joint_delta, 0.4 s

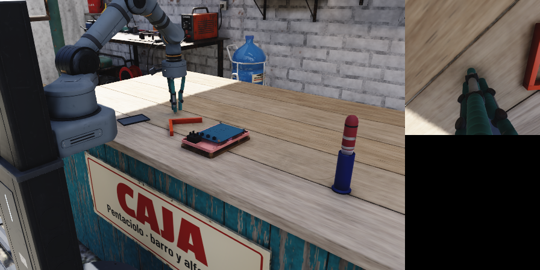R joints -51 47 46 88 -15 55 -11, 582 147 788, 0 0 -100, 0 -100 0, 19. Torso joints 665. Base. Camera -362 -892 1242, 67 63 -38, 68 -73 -2

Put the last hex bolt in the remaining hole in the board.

R498502508502504487504500
